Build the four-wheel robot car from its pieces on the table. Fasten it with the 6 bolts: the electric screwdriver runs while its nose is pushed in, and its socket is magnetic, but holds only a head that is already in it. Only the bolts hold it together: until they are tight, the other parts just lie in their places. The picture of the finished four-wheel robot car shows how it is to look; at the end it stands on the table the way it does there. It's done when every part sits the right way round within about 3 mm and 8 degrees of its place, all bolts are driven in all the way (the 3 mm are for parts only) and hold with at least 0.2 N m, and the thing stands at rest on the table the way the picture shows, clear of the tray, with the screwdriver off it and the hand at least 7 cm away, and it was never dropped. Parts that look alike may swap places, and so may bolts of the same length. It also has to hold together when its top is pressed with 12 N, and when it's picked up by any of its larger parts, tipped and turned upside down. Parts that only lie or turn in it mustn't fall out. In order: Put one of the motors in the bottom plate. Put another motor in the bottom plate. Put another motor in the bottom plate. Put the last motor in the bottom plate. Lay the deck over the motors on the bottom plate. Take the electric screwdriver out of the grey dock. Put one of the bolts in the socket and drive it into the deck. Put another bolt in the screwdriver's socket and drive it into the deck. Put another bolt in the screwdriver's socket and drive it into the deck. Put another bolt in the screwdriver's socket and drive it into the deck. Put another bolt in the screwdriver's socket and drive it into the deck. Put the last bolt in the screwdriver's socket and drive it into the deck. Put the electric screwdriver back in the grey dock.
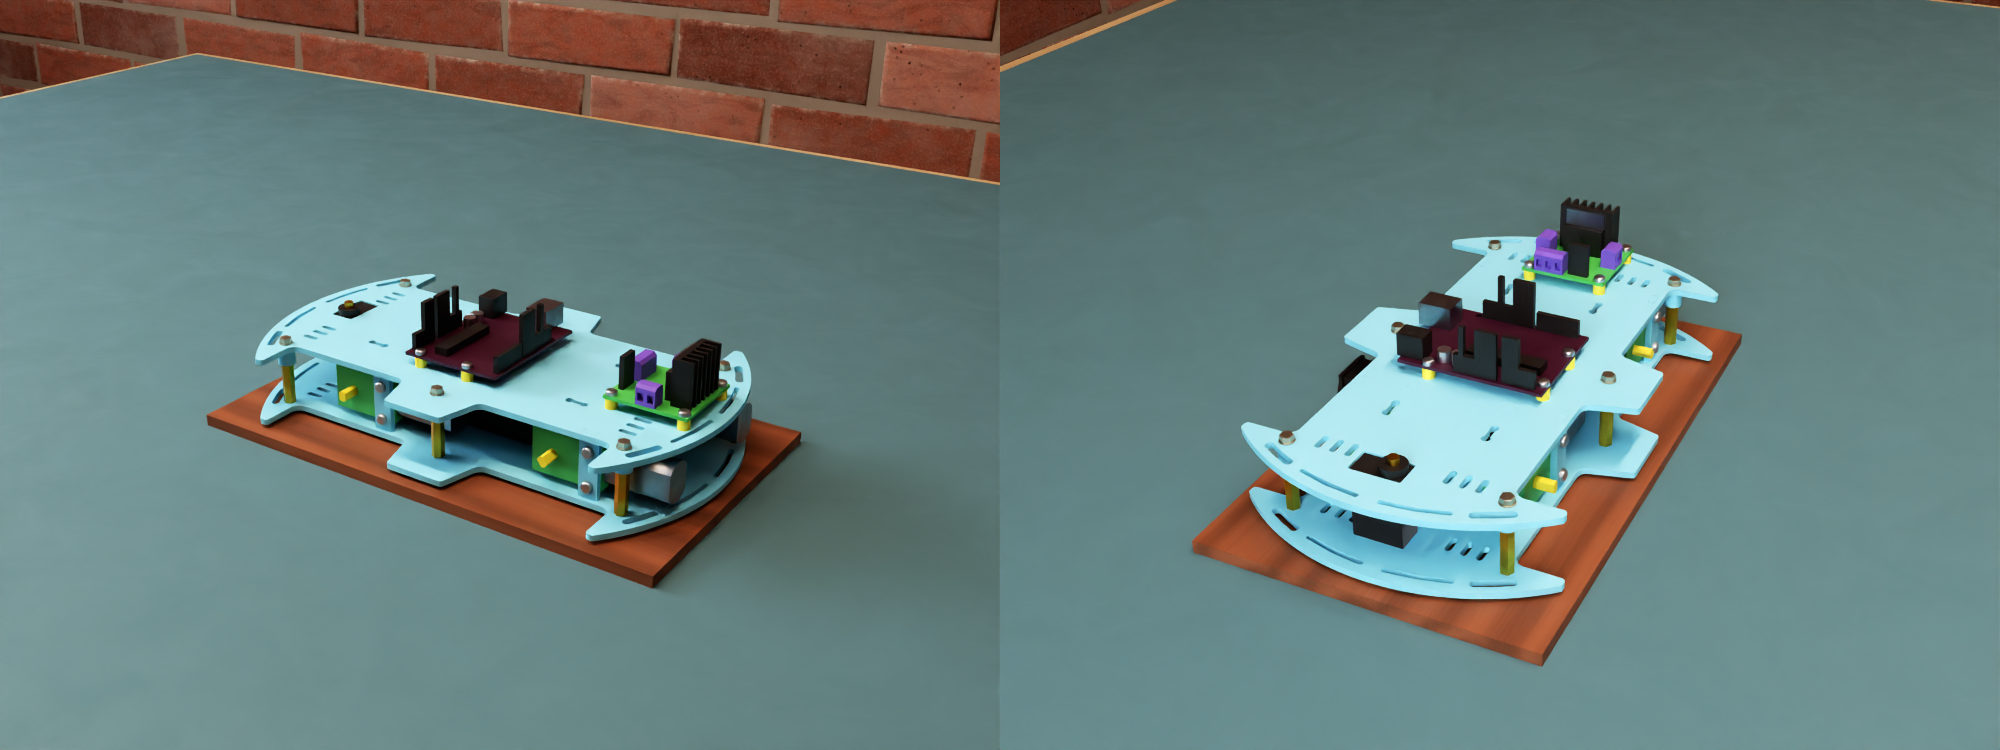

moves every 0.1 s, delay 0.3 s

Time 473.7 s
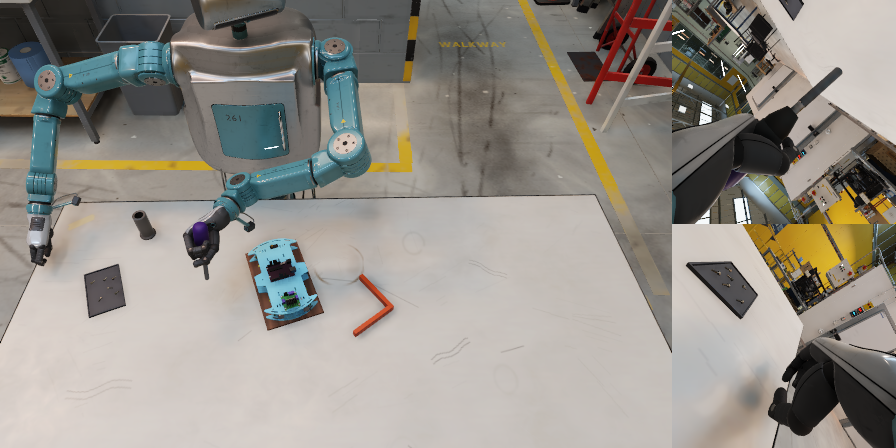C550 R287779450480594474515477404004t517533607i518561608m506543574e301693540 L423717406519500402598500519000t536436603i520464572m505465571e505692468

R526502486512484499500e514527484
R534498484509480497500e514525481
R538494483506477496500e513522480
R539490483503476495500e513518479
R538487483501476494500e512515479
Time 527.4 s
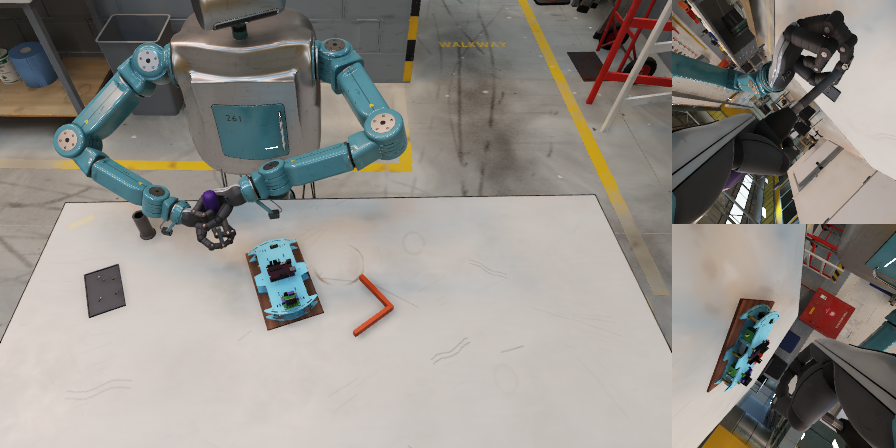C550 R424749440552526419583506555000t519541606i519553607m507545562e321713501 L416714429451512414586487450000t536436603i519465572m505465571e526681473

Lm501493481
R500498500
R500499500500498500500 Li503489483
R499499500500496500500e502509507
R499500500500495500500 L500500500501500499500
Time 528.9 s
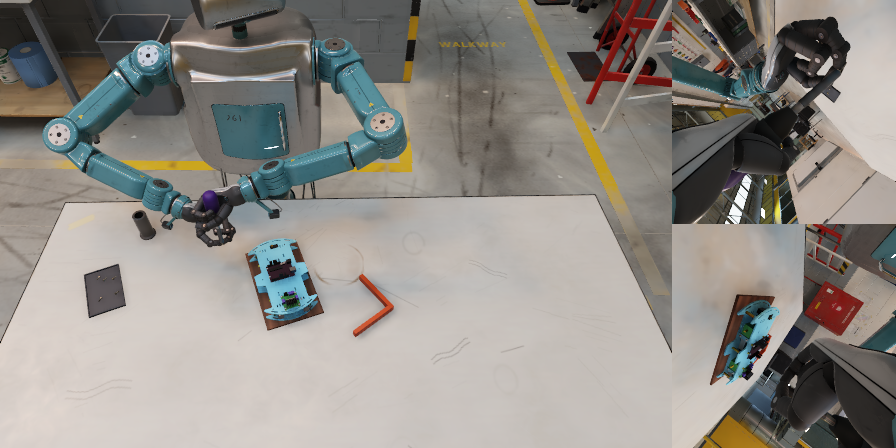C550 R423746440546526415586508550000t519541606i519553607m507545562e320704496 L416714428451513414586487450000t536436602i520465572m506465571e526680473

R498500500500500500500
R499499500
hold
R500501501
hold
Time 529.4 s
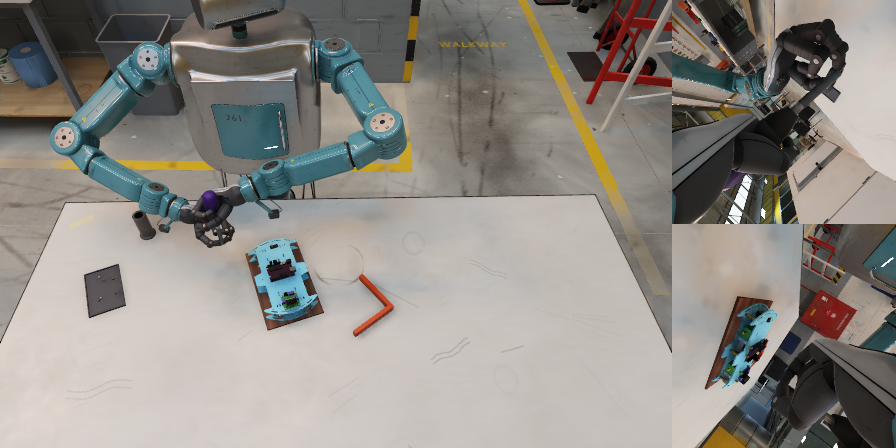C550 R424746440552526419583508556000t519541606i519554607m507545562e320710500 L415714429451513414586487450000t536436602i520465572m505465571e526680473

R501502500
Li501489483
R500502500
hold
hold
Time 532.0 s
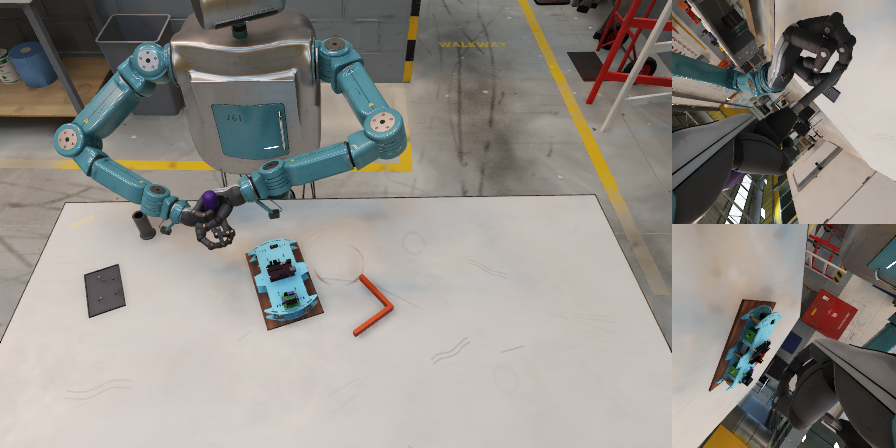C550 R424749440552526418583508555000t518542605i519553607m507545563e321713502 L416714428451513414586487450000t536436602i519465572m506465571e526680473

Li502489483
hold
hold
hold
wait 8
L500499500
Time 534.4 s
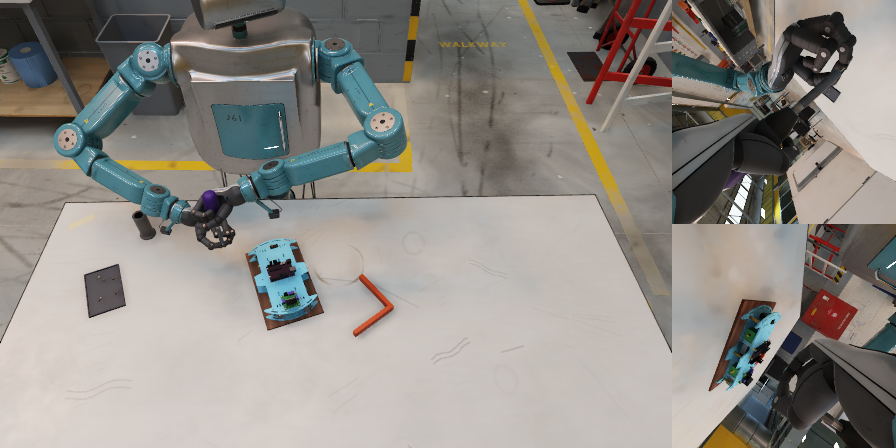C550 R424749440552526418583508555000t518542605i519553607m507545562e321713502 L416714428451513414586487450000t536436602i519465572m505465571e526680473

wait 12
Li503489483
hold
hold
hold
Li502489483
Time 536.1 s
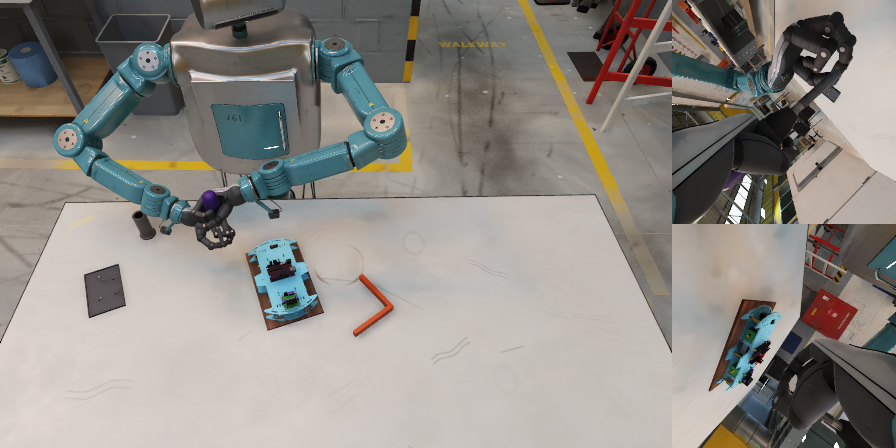C550 R424749440552526418583508555000t518542605i519553607m507545562e321713502 L416714428451513414586487450000t536436602i520465572m506465571e526680473

hold
hold
hold
hold
hold
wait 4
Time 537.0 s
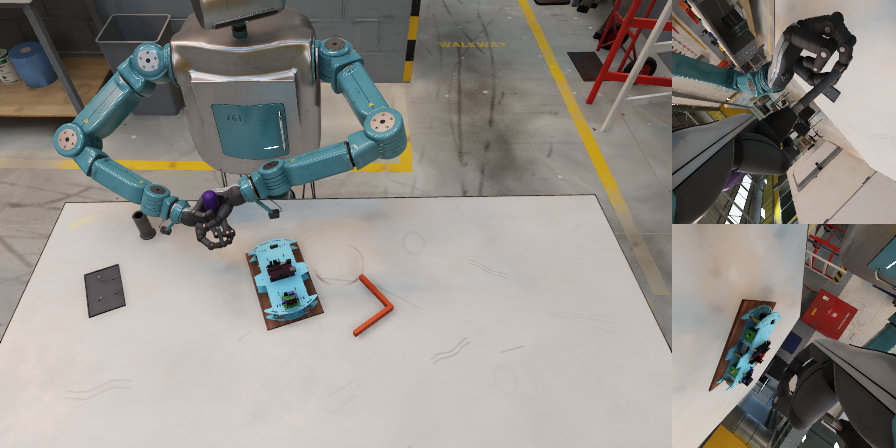C550 R424749440552526418583508555000t518542605i519553607m507545562e321713502 L416714428451513414586487450000t536436602i520465572m506465571e526680473

hold
Lm500493481
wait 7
Li501489483
hold
hold
Li502489483
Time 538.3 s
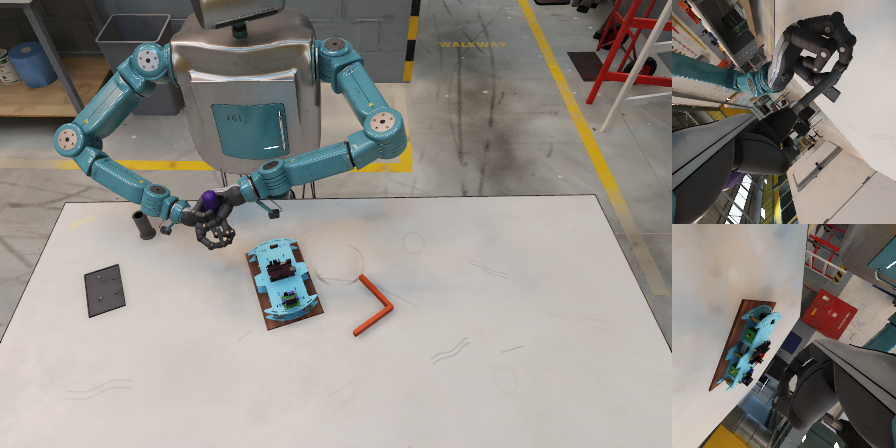C550 R424749440552526418583508555000t518542605i519553607m507545562e321713502 L416714428451513414586487450000t536436602i520465572m505465571e526680473

Rt500502499i500497499m500500502
Rt500498500i500501500m499499506
Rt499493501i499505500m499499511
Rt499493501i499507500
Ri499505501 Lm501493482
Rm500500502
R499500502t500497500i499502500m500500501
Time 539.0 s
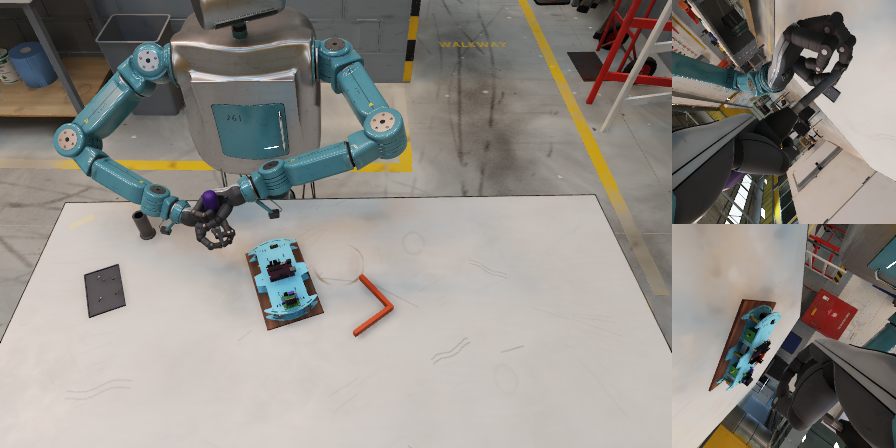C550 R424749440552526418583508555000t518540605i519554607m506544568e321713502 L416714428451513414586487450000t536436602i519465572m505465571e526680473

R498500504i500502500
R495499508
R492499512
R489496504500503499500 L507503505501501500500
R487492489500506496500 L517507511501503500500
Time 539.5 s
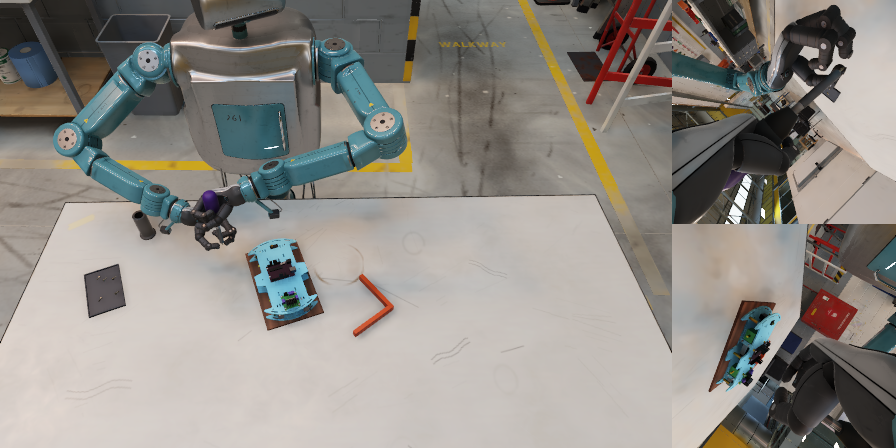C550 R423749441552526418583508555003t517534606i518560608m506544574e320713502 L416714428451513414586487450000t536436602i519465572m506465571e526680473

R484488474500510494500 L528512517500505500500
R481486466500513492500 L535516521500506500500
R477484462501515491500 L539519523500506500500i503489483
R473485462501516491500 L540520524500507499500
R470487464501517492500 L540520524501508499500
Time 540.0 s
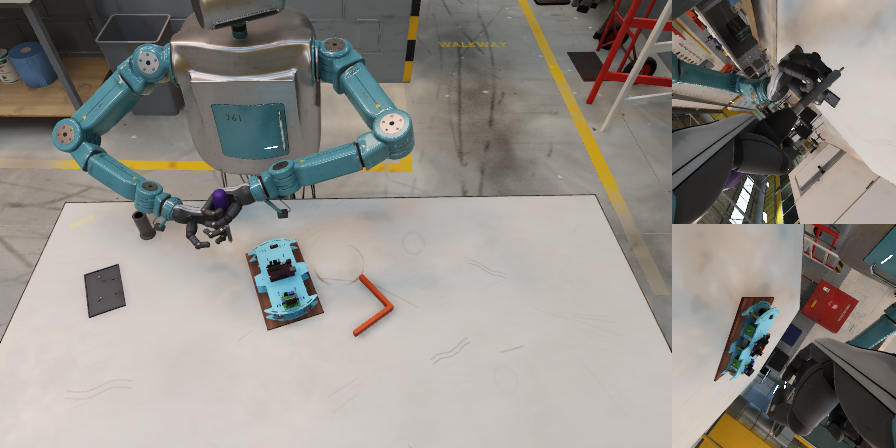C550 R417746438546524414588504548005t517533606i518561608m506544574e318713507 L422717433448513416583487446000t536436602i519465572m506465571e534684477

R469490467502518492500 L540519523501507500500
R466491470503518492500 L538519521500506500500t498490494i502489483
R464493472504518493500 L533519519500506500500
R462496474504518494500 L522519513500505500500
R461499476505518494500 L510520506
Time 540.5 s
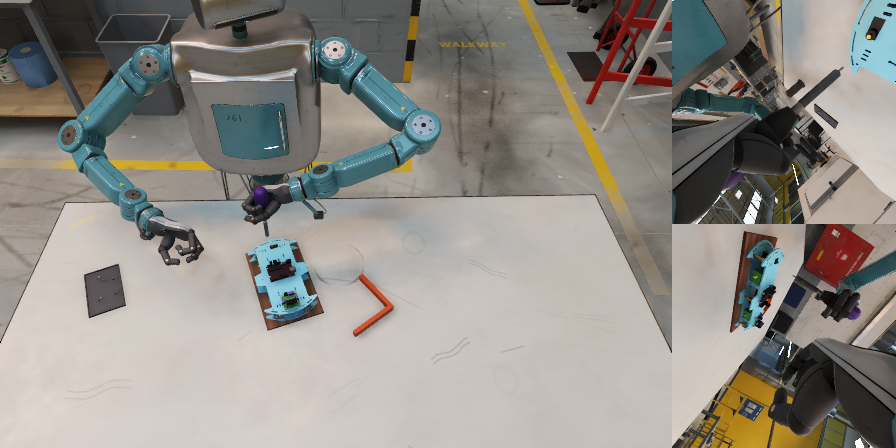C550 R402738418523522405597488521005t517533606i518561608m506544574e319717509 L442727446438514423576487437000t536436602i520465571m506465571e552700498

R461503480506518494500 L502515502
R460505483508518494500
R461507486509517495500 L500501500
R461509488510516495500 Lm500493482
R463512492510515495500
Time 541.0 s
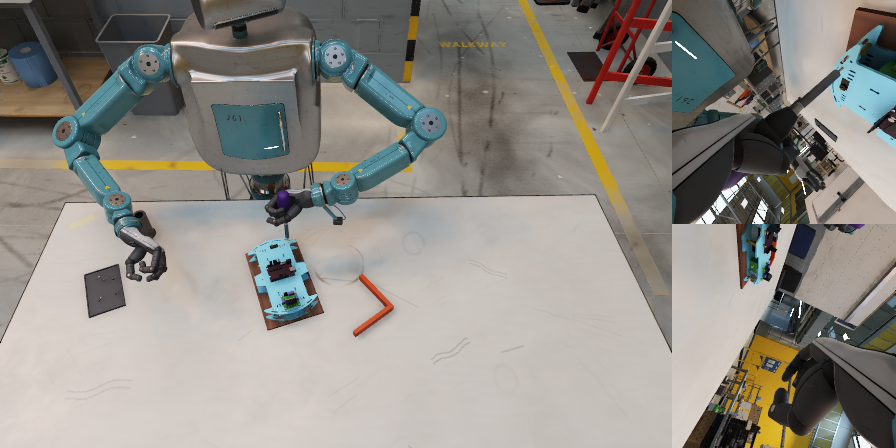C550 R381737404494529405596476487005t517533606i518561608m506544574e317713508 L452737452433513427572487432000t537436603i520465571m506465571e557707511

R464514495511515495500
R466517499513514495500
R466519501514513494500
R469520504514512494500
R471520507515511494500
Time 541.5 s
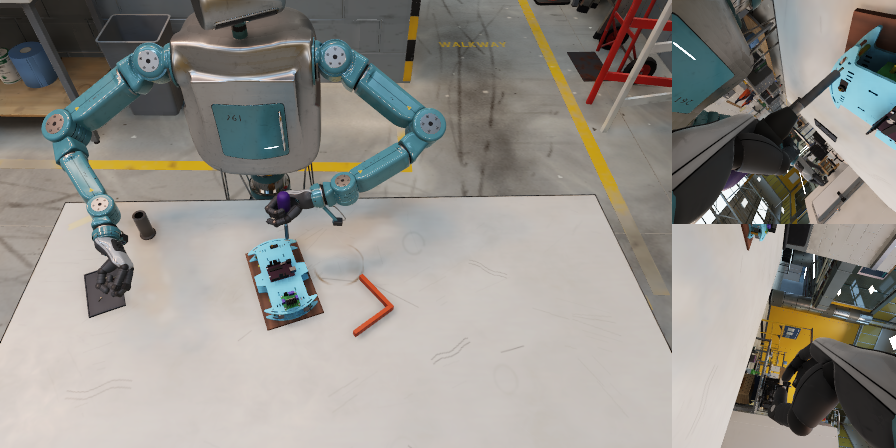C550 R360744399472548417585473455005t517533606i518561608m506544574e314706506 L452737452433513427572487432000t537436603i520465571m505465571e557707511

R476521510516509493500
R480521512516508492500
R484522515516507491500
R488522519516505490500e496483497
R492520521516504489500
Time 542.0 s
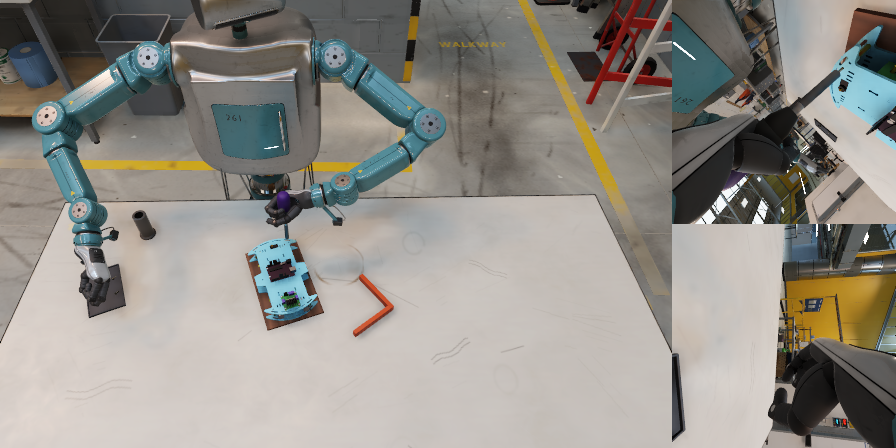C550 R344755402463571440571480433005t517533606i518561608m506544574e311699505 L452737452433513427572487432000t537436603i520465571m505465571e557707511

R496518523516502488500
R503516524515500487500 Lt497490493
R508513525514499486500 Li501489483
R513510525513499486500
R514508523512499486500 Lt497490494
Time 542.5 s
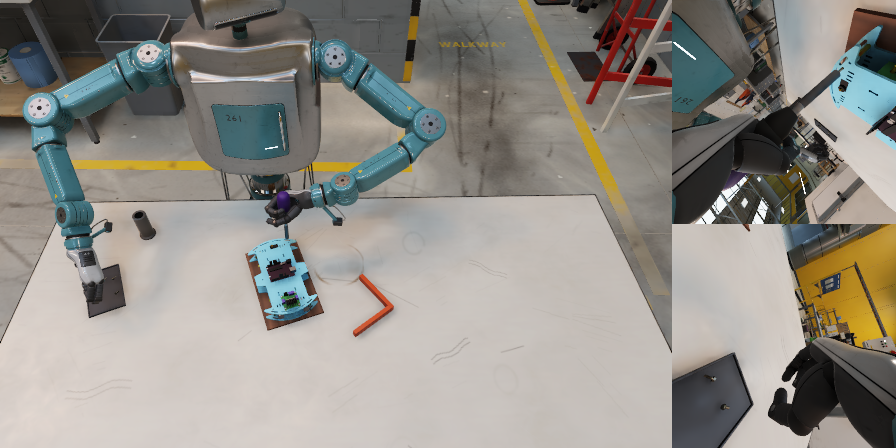C550 R339767413473590467563490423005t517533606i518561608m506544574e309691504 L452737452433513427572487432000t537436603i520465571m505465571e557707511

R512506516508499490500
R506502506503499495500 Li502489483
hold
hold
hold
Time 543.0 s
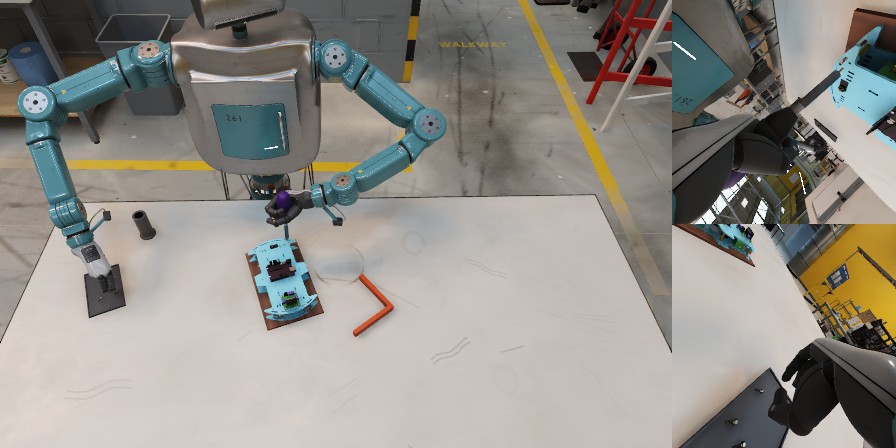C550 R344772425494599486562493422005t517533606i518561608m506544574e308686504 L452737452433513427572487432000t536435602i519465571m505465571e557707511

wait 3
Lm501493482
hold
Li503489483
hold
hold
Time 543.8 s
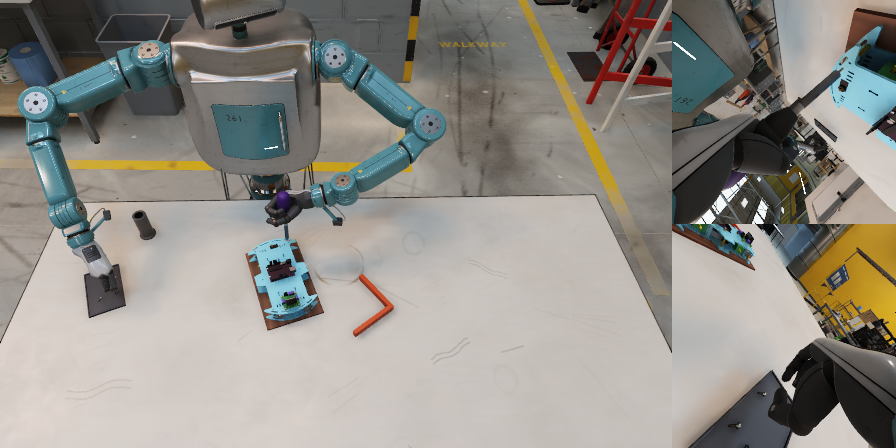C550 R345772425496599487562492422005t517533606i518561608m506544574e308686504 L452737452433513427572487432000t536435602i519465571m505465571e557707511

hold
hold
hold
hold
hold
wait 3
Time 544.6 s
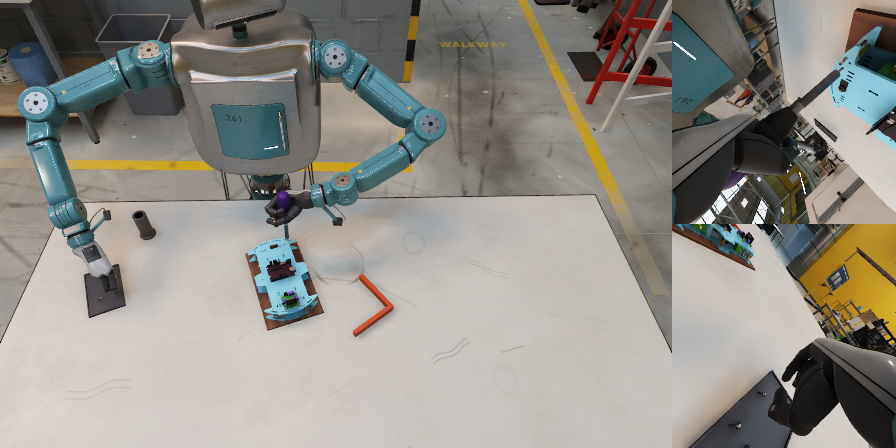C550 R345772425496599487562492422005t517533606i518561608m506544574e308686504 L452737452433513427572487432000t536436602i520465571m506465571e557707511

hold
Li502489483
hold
hold
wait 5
Lt498490494
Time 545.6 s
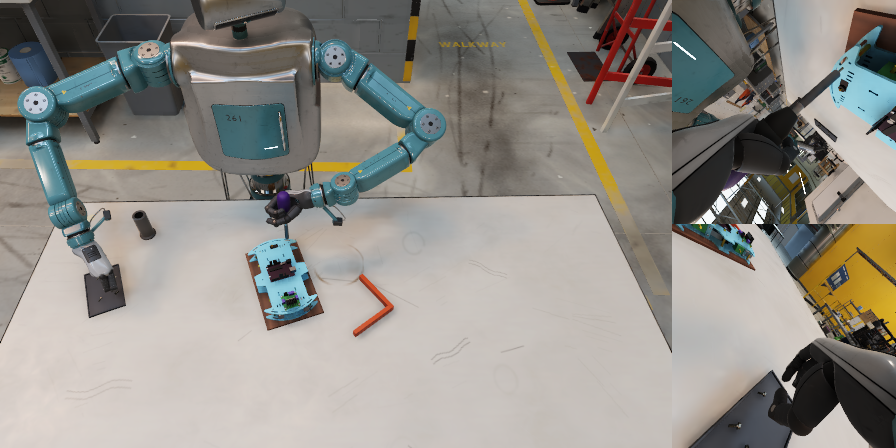C550 R345772425496599487562492422005t517533606i518561608m506544574e308686504 L452737452433513427572487432000t536436602i520465571m506465571e557707511

hold
Lm500493482
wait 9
Li502489484
hold
hold
hold
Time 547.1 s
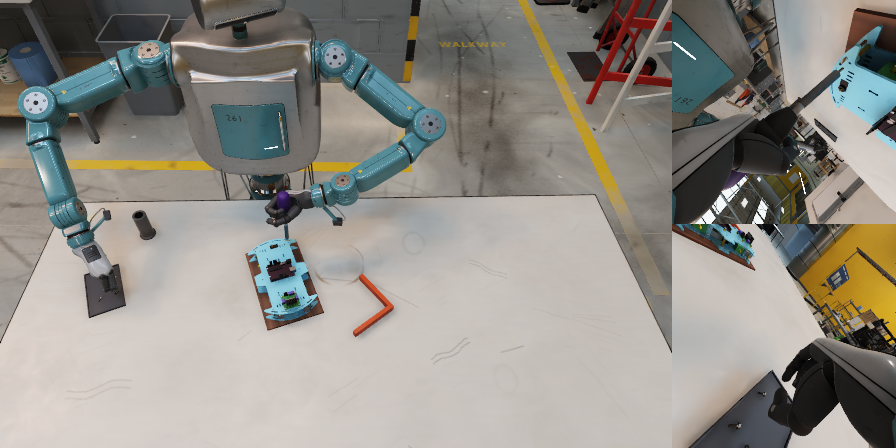C550 R345772425496599487562492422005t517533606i518561608m506544574e308686504 L452737452433513427572487432000t537436603i520465571m505465571e557707511

hold
hold
Lt497489493
hold
hold
hold
hold
Lm501493482
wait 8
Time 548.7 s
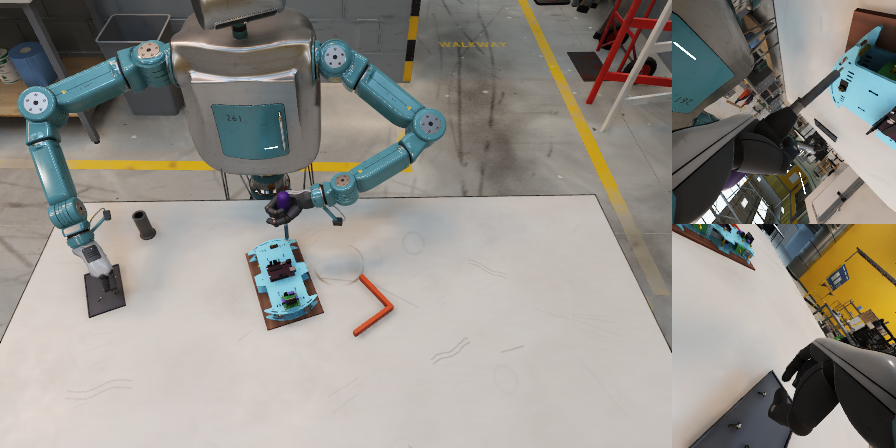C550 R345772425496599487562492422005t517533606i518561608m506544574e308686504 L452737452433513427572487432000t536436603i520465571m506465571e557707511

hold
hold
hold
hold
Lm500493482
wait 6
Lt498489492
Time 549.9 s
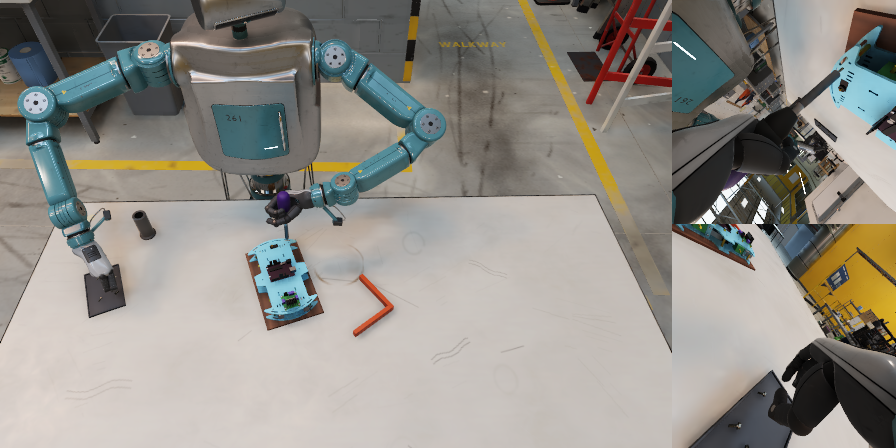C550 R345772425496599487562492422005t517533606i518561608m506544574e308686504 L452737452433513427572487432000t536436603i520465571m505465571e557707511

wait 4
Lt497490494
hold
L500500500501500499500
L499503499501500497500
L499504499500500496500
L499503499
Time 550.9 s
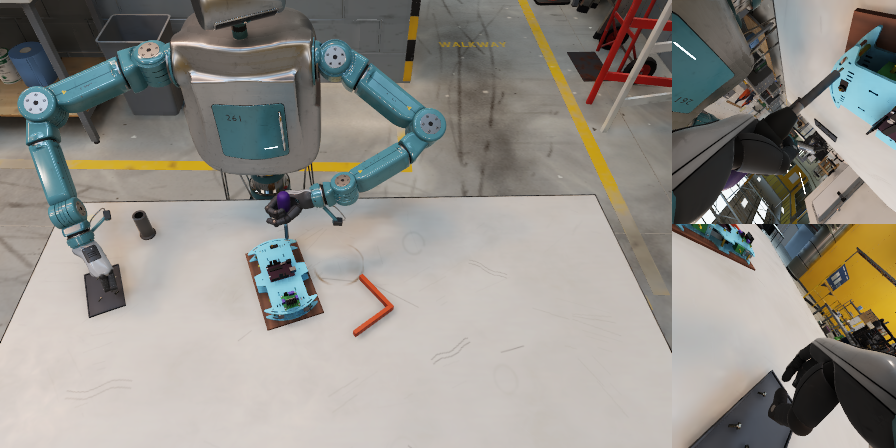C550 R345772425496599487562492422005t517533606i518561608m506544574e308686504 L452737452433513427572487432000t536435602i520465571m505465571e557707511

L500502500
R500500501 L500502500m501493482
L500501500i501489483
L500501500
L501501500
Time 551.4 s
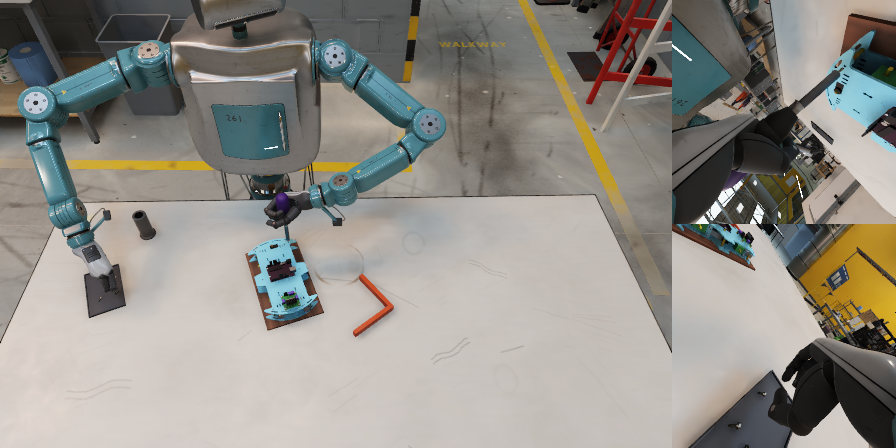C550 R345772425496599487562492422005t517533606i518561608m506544574e308686504 L451739452434515427572485432000t536435602i520465571m505465571e556706509

hold
L501500500
L500500501
L499500501i502489484
L498500499
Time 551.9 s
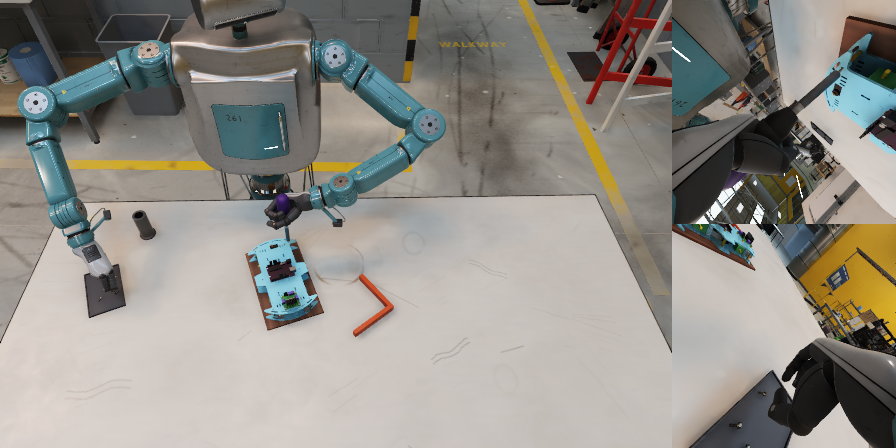C550 R345773425496599487562492422005t517533606i518561608m506544574e308686504 L451740452434515427572485432000t536435602i519465571m506465571e556707509

L499500498
L502500500
L502500502
L499500501
L498500499
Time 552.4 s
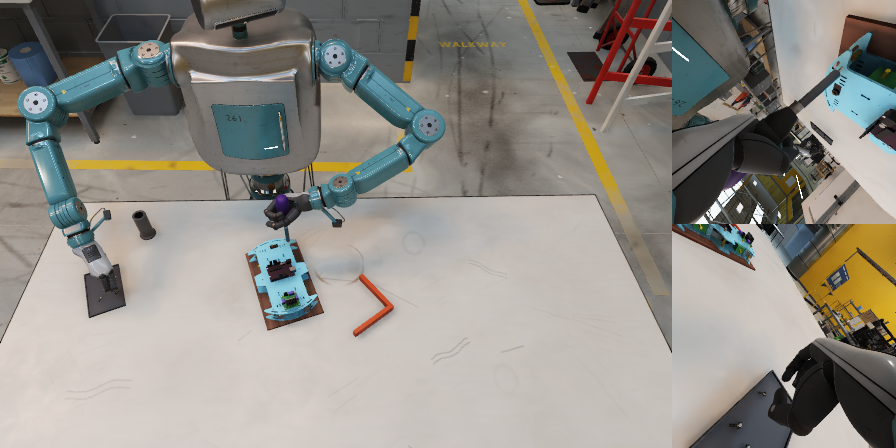C550 R345773425496599487562492422005t517533606i518561608m506544574e308686504 L451740452434516427572485432000t536435602i519465571m506465571e556707509

L501500498
L503499499i503489483
L501499501
L499500502
L499501501
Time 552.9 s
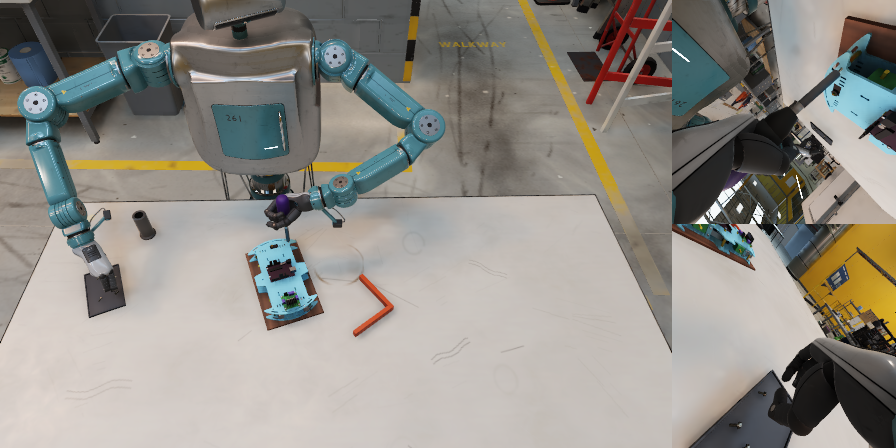C550 R345773425496599487562492422005t517533606i518561608m506544574e308686504 L452740452434516427572485432000t536435602i519465571m506465571e556707509

L500501500m500493482
hold
hold
hold
hold
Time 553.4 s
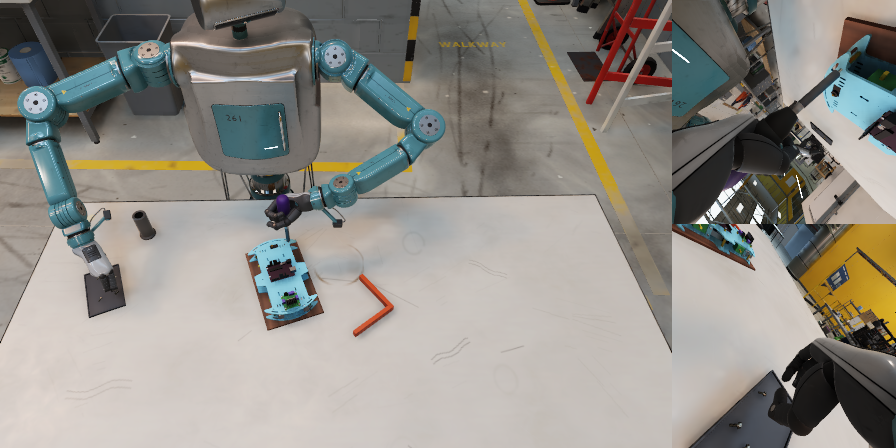C550 R345773425496599487562492422005t517533606i518561608m506544574e308686504 L451740452434515427572485432000t536435602i520465571m506465571e556707509

Li502489484
L500501500
L500503500
L500504500
hold
L501503500
L501504500
hold
L500504500
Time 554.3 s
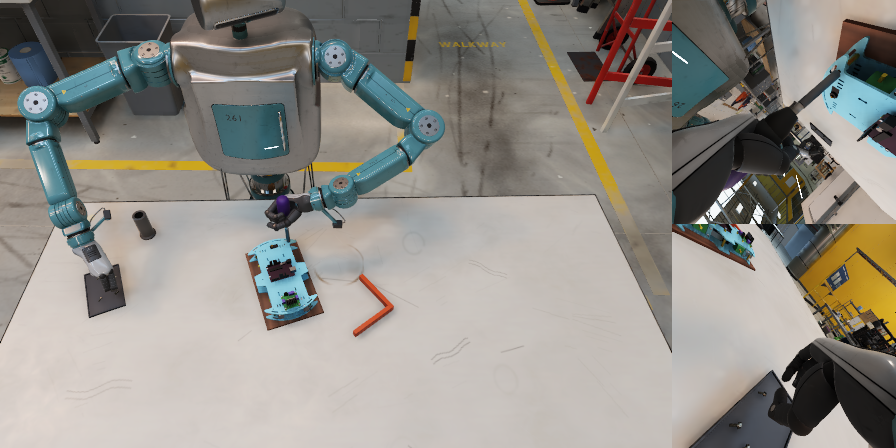C550 R345772425496599487562492422005t517533606i518561608m506544574e308686504 L451741452434516427571485432000t536435602i520465571m505465571e556708509

hold
hold
hold
L501504500
hold
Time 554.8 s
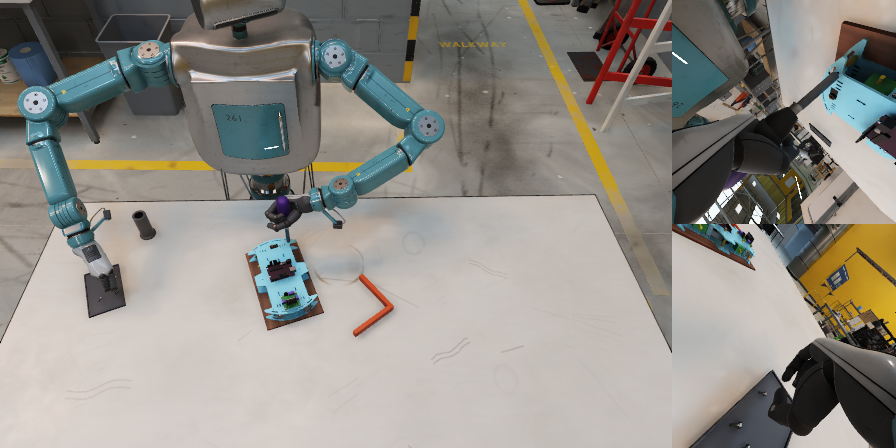C550 R345773425496599487562492422005t517533606i518561608m506544574e308686504 L451742452434516427571485432000t536435602i520465571m505465571e556708509

L500504501
L500504501
Lm501493482
hold
L500504500
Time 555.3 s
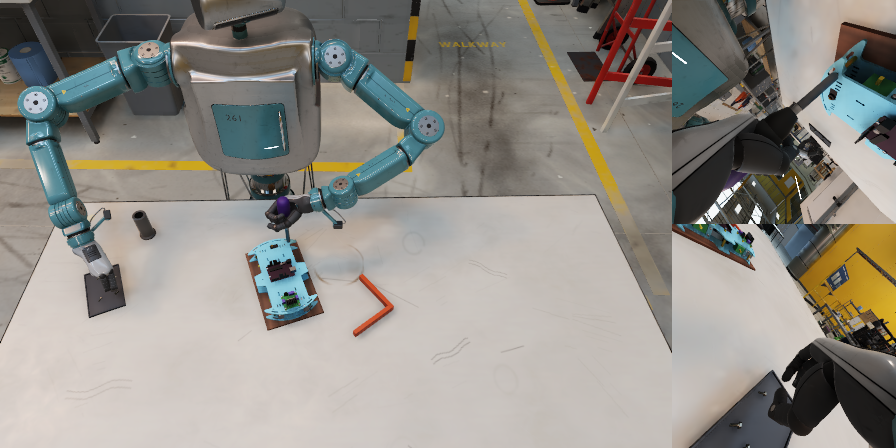C550 R345773425496599487562492422005t517533606i518561608m506544574e308686504 L451742452434516427571485432000t536435602i520465571m505465571e556708509

hold
L501504501
L501504501
hold
L500504500
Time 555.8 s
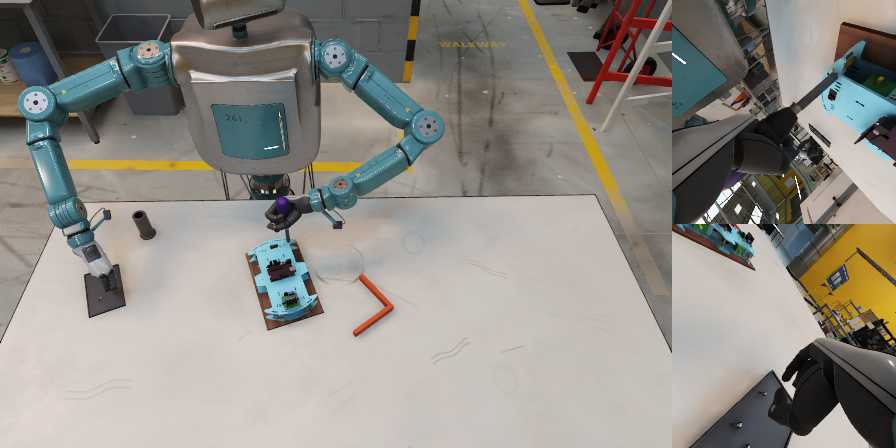C550 R345773425496599487562492422005t517533606i518561608m506544574e308686504 L451742452434517427571485432000t536435602i520465571m505465571e556708509

hold
hold
L501504501
hold
L500504501
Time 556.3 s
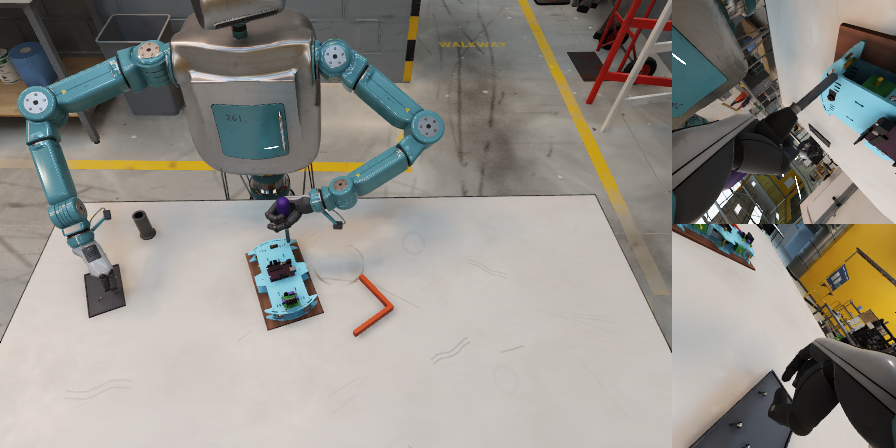C550 R345772425496599487562492422005t517533606i518561608m506544574e308686504 L451743452434517427571485432000t536435602i520465571m505465571e555708509

hold
hold
L501504500
hold
L500504501
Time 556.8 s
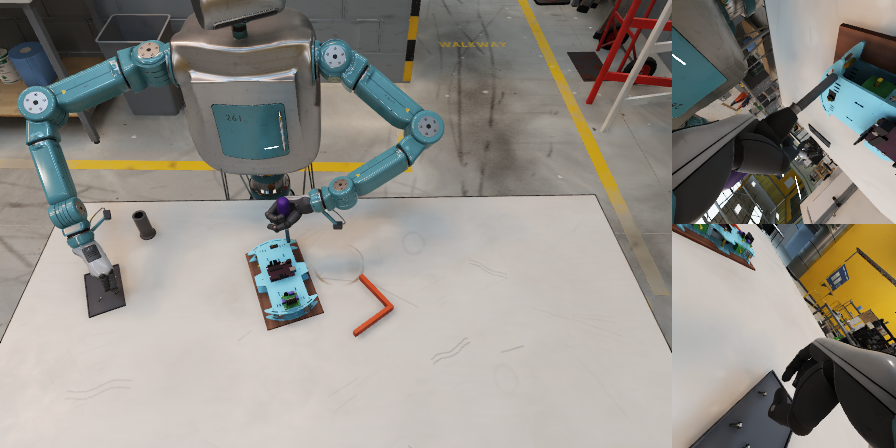C550 R345772425496599487562492422005t517533606i518561608m506544574e308686504 L451743452434517427571485432000t536435602i520465571m505465571e555708509

L500504501
hold
hold
hold
L500504500
